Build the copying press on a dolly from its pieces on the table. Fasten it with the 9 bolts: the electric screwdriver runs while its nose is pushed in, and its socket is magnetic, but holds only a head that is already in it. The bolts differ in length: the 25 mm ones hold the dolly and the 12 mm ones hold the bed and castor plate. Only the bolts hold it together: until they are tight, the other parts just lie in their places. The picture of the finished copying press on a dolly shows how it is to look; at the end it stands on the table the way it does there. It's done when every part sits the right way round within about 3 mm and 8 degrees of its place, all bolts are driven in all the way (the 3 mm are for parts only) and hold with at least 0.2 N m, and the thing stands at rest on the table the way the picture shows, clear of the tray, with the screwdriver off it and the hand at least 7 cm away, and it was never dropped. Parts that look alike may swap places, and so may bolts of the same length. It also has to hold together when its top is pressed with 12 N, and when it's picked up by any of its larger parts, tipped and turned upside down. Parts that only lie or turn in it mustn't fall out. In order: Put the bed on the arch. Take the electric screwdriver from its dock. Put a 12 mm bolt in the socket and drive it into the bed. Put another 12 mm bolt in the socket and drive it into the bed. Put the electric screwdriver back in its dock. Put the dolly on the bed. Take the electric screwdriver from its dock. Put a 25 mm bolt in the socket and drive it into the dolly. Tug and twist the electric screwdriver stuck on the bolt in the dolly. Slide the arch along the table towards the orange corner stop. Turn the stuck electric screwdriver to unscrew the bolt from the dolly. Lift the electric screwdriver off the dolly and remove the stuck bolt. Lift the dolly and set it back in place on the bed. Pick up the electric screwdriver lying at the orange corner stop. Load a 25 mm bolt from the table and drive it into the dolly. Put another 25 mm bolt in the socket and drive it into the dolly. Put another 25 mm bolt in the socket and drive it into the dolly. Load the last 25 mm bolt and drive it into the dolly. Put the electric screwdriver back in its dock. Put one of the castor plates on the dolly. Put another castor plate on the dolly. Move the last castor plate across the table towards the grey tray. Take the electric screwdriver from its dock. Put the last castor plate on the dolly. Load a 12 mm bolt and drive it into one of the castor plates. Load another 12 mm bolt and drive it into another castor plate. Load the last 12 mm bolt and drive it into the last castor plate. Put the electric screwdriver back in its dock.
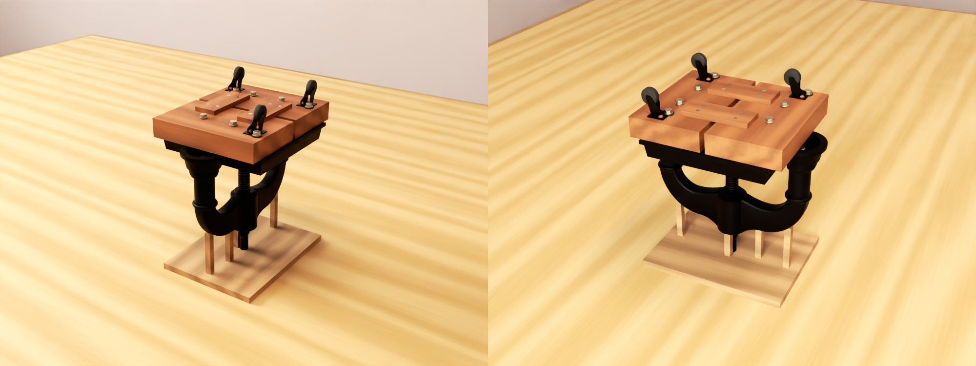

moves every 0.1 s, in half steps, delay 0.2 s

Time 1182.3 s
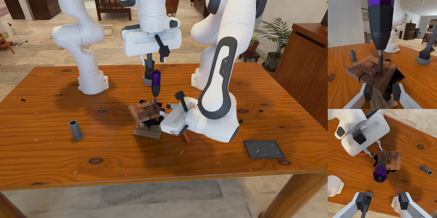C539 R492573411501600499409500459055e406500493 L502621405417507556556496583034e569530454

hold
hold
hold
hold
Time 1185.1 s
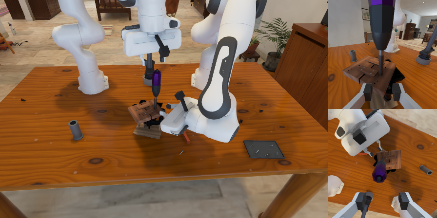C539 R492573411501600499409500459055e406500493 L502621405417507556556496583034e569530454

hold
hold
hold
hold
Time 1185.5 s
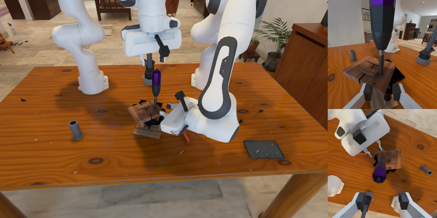C539 R492573411501600499409500459055e406500493 L502621405417507556556496583034e569530454

hold
hold
hold
hold
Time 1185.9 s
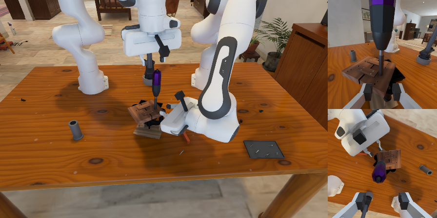C539 R492573411501600499409500459055e406500493 L502621405417507556556496583034e569530454

hold
hold
hold
hold
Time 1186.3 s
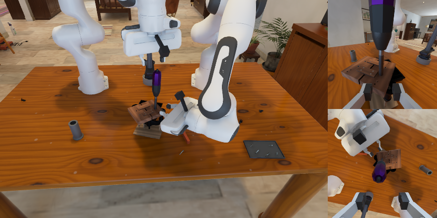C539 R492573411501600499409500459055e406500493 L502621405417507556556496583034e569530454

hold
hold
hold
hold
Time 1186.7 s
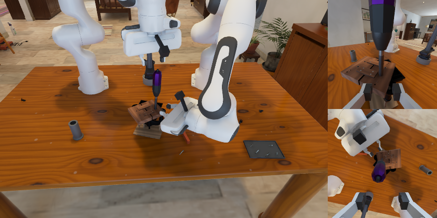C539 R492573411501600499409500459055e406500493 L502621405417507556556496583034e569530454

hold
hold
hold
hold
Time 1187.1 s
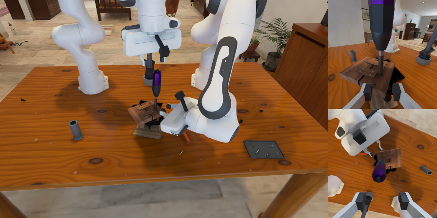C539 R492573411501600499409500459055e406500493 L502621405417507556556496583034e569530454

hold
hold
hold
hold
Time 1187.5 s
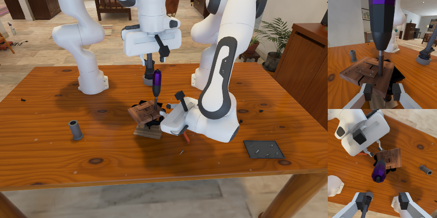C539 R492573411501600499409500459055e406500493 L502621405417507556556496583034e569530454

hold
L499498501
L496492501499500499500
L489484503
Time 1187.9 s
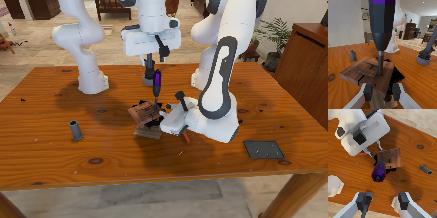C539 R492573411501600499409500459055e406500493 L502621405417507556556496583034e569530454

L484478504497502497500
L482476507496502496500
L482476510
L479484513499500499500
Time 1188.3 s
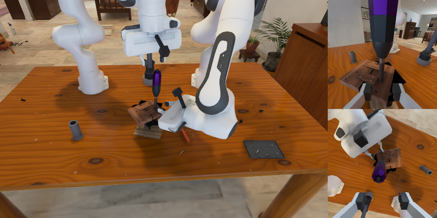C539 R492573411501600499409500459055e406500493 L500618406418510556556496583034e568528456

L477492514
L477496514
L482498513
L485500510
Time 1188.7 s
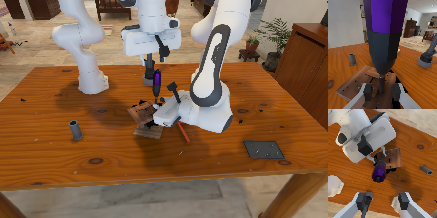C539 R492573411501600499409500459055e406500493 L495614409418511556556497583034e566524459

L489500506
L493500504
L497500503
L497500503
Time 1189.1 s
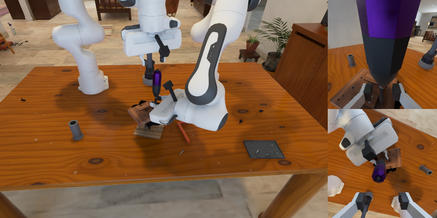C539 R492573411501600499409500459055e406500493 L492614411418511556556497583034e565524460

L499500501500500500466
L500500500
hold
hold
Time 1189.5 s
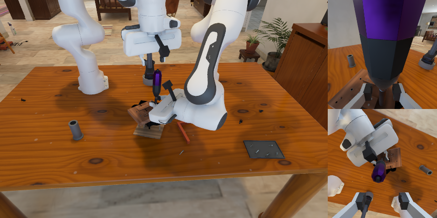C539 R492573411501600499409500459055e406500493 L492614411418511556556497583030e565524460

hold
hold
hold
hold
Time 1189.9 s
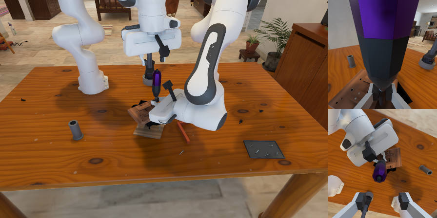C539 R492573411501600499409500459055e406500493 L492614411418511556556498583011e565524460

hold
hold
hold
hold
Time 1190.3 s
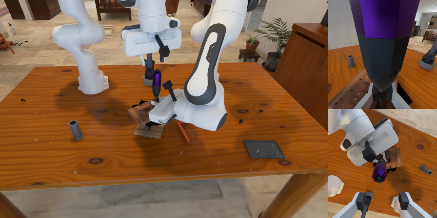C539 R492573411501600499409500459055e406500493 L492614411418510556556498583011e565524460

hold
hold
hold
hold
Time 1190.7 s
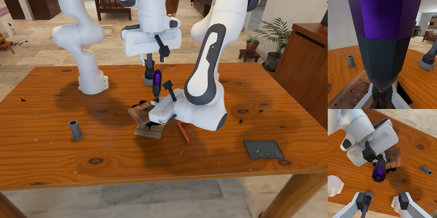C539 R492573411501600499409500459055e406500493 L492614411418510556556498583011e565524460

hold
hold
hold
hold
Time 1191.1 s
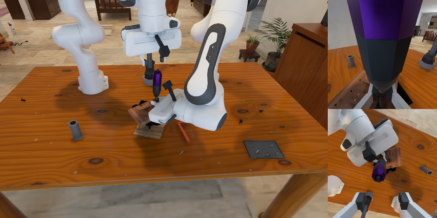C539 R492573411501600499409500459055e406500493 L491615411418510556556498583011e565524460

hold
hold
hold
hold
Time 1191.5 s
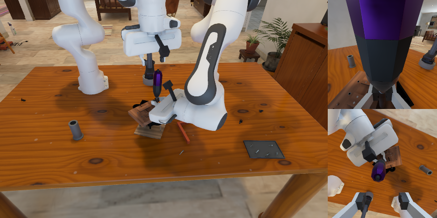C539 R492573411501600499409500459055e406500493 L492615411418511556556497583011e565524460

hold
hold
hold
hold
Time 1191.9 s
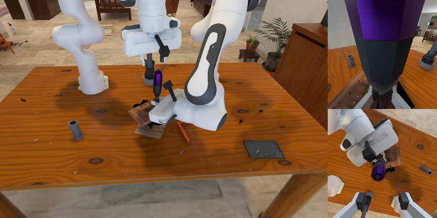C539 R492573411501600499409500459055e406500493 L492615411418510556556497583011e565524460

hold
hold
hold
hold
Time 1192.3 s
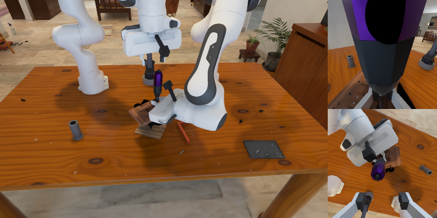C539 R492573411501600499409500459055e406500493 L492614411418510556556497583010e565524460

hold
hold
hold
hold
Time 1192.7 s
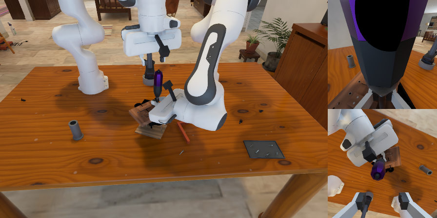C539 R492573411501600499409500459055e406500493 L492615411418510556556497583010e565524460

hold
hold
hold
hold
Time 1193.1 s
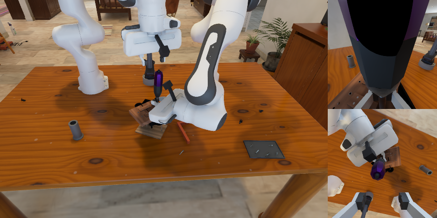C539 R492573411501600499409500459055e406500493 L492615412418510556556497583010e565524460

hold
hold
hold
hold
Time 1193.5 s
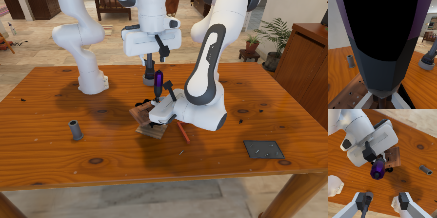C539 R492573411501600499409500459055e406500493 L492615412418510556556497583010e565524460

hold
hold
hold
hold
